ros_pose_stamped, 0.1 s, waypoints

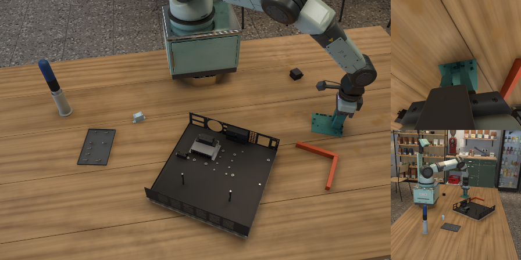R 365 409 19, 0 -1 -100, 92 -39 0, 21. Camera 1050 -164 892, -64 8 -76, 15 99 -2
pose: {position: {x: 0.3649, y: 0.4090, z: 0.0190}, orientation: {x: 0.835, y: 0.550, z: -0.002, w: 0.004}}
gripper: {position: 0.0212}

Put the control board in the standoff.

pose: {position: {x: 0.3684, y: 0.3963, z: 0.0560}, orientation: {x: 0.837, y: 0.547, z: -0.003, w: 0.002}}
gripper: {position: 0.0148}
